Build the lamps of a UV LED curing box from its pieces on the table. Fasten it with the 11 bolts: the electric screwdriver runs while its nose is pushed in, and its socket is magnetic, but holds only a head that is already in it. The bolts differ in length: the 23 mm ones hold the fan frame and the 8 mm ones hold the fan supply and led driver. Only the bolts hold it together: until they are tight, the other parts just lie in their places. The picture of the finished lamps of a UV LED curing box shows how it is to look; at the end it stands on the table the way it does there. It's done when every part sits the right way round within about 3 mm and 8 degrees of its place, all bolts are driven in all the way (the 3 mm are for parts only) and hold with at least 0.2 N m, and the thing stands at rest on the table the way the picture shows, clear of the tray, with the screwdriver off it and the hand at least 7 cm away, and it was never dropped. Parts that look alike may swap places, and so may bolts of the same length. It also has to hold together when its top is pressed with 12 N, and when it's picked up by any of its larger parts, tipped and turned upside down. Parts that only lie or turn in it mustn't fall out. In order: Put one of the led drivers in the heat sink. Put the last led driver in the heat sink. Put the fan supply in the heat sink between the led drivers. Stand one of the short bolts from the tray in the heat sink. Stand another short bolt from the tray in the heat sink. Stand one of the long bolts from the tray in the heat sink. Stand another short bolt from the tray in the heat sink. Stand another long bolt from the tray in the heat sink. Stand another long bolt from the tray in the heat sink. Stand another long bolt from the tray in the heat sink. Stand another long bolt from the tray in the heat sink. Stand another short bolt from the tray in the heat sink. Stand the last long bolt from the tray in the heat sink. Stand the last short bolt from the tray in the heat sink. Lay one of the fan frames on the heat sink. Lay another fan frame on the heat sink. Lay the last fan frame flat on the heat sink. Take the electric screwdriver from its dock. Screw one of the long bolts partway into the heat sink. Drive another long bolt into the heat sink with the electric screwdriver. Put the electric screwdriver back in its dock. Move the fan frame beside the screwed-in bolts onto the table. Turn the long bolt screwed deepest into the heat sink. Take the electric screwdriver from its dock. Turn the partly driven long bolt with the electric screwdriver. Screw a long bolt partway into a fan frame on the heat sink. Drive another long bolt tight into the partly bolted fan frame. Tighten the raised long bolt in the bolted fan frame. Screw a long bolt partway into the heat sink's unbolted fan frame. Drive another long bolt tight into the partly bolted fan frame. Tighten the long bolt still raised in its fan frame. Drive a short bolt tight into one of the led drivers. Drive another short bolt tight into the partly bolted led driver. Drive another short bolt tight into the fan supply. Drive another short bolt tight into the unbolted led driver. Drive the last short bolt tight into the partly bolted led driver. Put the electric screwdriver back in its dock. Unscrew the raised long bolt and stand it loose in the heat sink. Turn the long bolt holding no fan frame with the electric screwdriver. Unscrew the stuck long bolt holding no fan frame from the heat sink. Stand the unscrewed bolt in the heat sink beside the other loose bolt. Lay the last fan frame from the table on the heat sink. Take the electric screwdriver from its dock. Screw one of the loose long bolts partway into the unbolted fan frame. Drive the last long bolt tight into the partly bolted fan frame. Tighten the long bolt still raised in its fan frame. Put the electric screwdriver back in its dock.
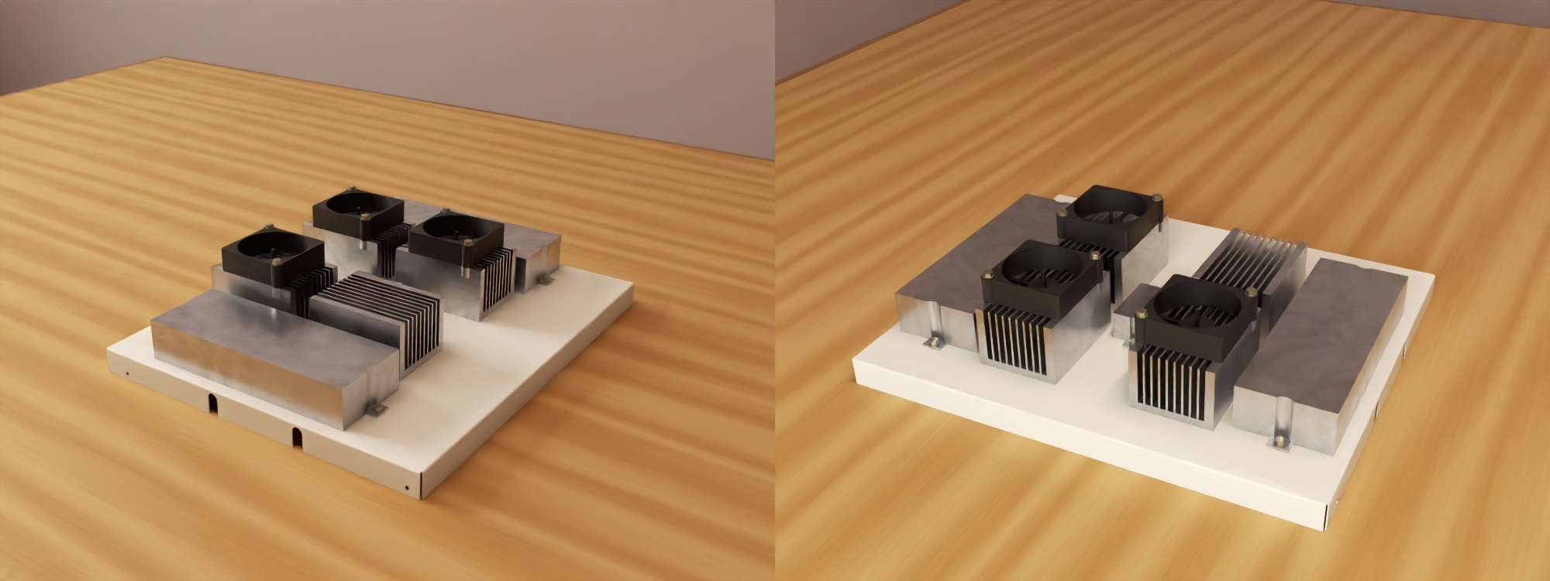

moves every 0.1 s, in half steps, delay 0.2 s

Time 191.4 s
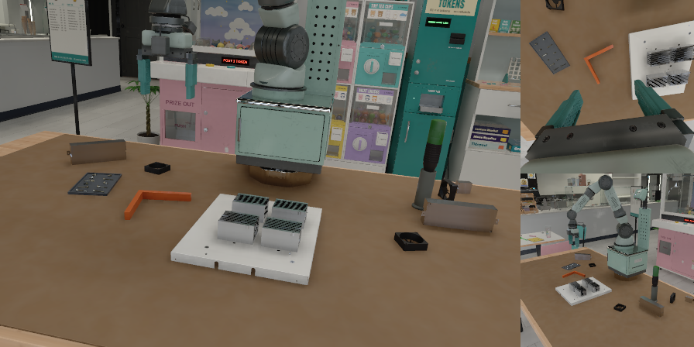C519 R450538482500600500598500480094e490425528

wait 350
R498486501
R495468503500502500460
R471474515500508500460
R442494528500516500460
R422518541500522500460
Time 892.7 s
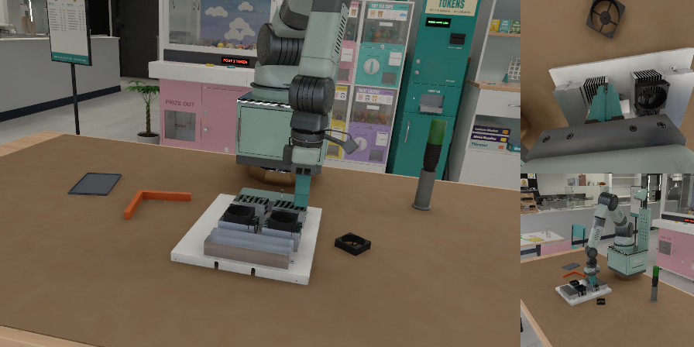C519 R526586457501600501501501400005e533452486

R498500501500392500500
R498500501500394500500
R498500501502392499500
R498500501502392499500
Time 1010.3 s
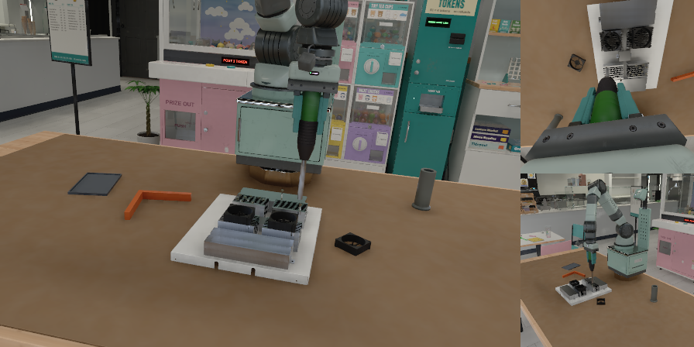C519 R526546457500600500401500511037e491434508

hold
hold
hold
hold
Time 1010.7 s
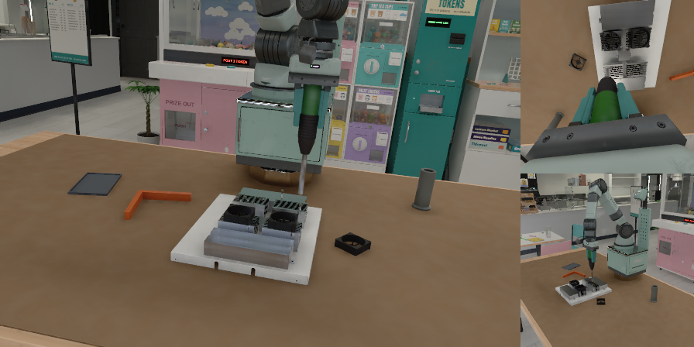C519 R526544457500600500401500511037e491433509

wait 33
R500498500500508500500
R498498501500522500500
R498498504500540500500
R496498505500556500500
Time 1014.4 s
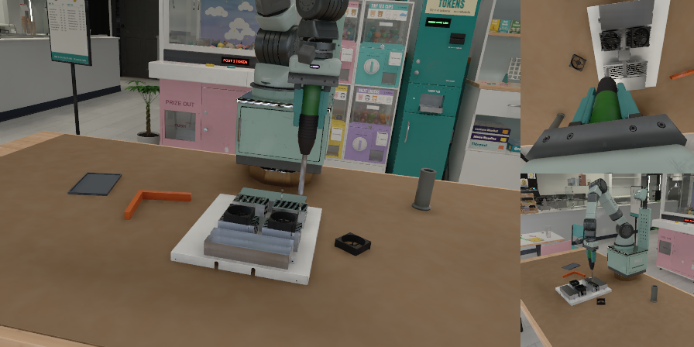C519 R526544457500600500402500518037e492433510

R495498506500574500500
R496500508500590500500
R495500511501600502500
R492498510501602502500
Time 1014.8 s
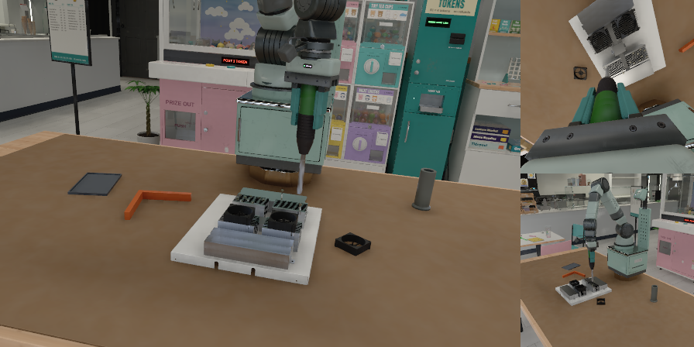C519 R525544458500600500422500563037e496431511

R492496510500600500500
R492498510500602500500
R494498509500604500500
R495498511500602500500
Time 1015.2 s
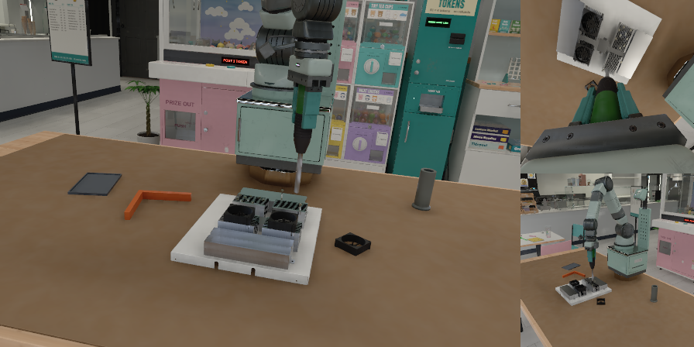C519 R523544460500600501485499599037e502428514

R493498512500604500500
R492498510501602502500
R492498510501604502500
R495496511500604500500
